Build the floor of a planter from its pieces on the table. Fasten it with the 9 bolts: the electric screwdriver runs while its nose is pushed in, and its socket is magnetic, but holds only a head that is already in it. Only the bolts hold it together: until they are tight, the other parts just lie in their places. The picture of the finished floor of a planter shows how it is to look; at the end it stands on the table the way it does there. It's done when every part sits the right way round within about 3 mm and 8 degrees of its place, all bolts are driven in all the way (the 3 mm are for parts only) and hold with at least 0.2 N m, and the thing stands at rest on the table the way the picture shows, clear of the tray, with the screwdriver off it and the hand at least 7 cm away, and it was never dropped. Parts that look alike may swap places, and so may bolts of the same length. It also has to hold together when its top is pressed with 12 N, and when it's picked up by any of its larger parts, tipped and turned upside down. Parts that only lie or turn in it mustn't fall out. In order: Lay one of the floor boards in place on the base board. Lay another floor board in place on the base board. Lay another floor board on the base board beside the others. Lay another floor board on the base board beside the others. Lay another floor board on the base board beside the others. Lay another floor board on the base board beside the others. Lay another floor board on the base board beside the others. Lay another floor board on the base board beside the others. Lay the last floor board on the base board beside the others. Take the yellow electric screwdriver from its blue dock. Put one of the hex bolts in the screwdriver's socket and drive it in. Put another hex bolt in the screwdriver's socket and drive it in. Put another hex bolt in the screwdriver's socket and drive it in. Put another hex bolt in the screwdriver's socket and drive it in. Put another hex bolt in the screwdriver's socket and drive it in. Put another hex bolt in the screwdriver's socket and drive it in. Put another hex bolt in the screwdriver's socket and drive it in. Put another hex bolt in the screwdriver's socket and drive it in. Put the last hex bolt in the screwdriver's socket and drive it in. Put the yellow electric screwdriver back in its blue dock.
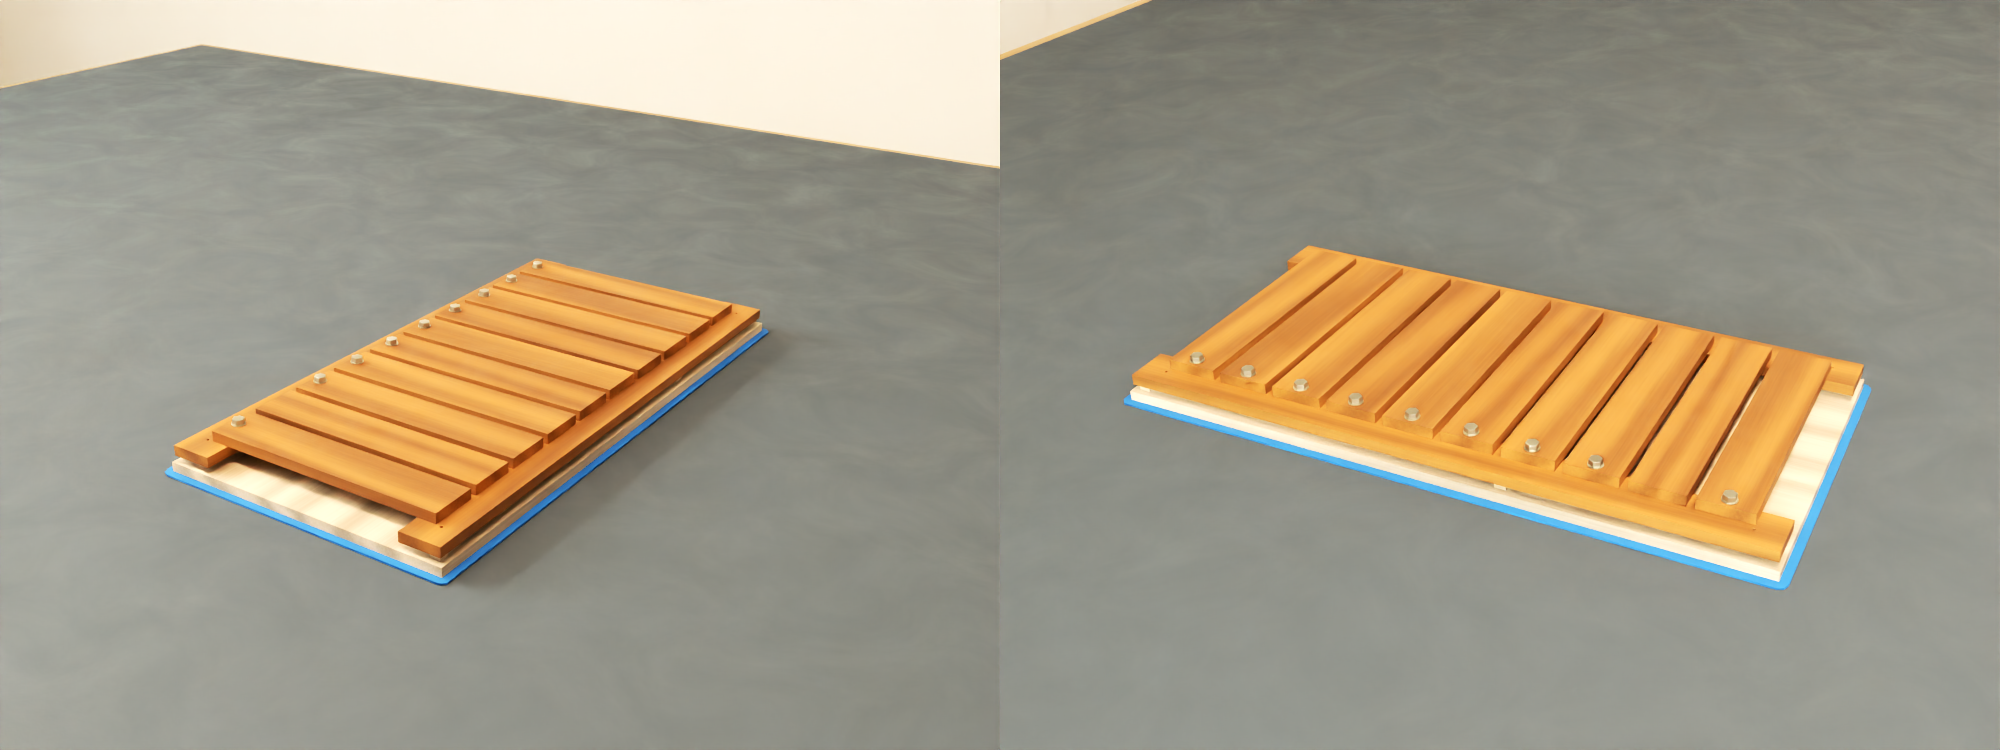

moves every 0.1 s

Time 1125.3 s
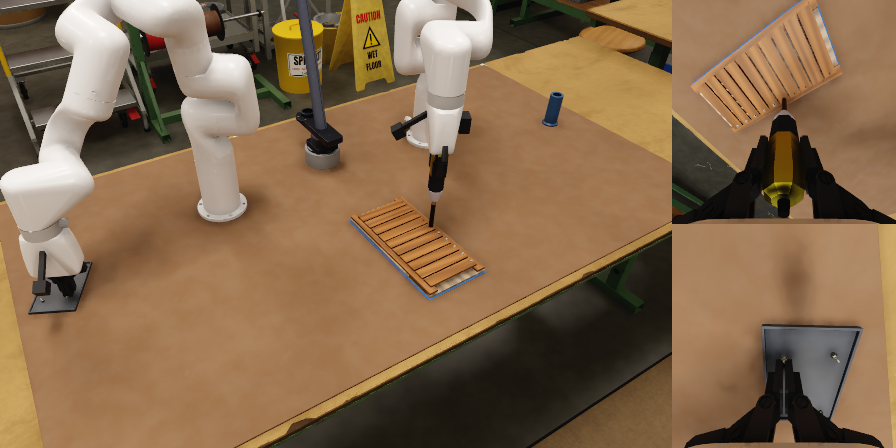C540 R351724455500600500401500487002e411594505 L550682507501600501498499600033e559589608

R500467500 L500495500
R502457499500499499500 L499488500
R511452495502494498500 L498474499
R524455491506488497500 L493464495
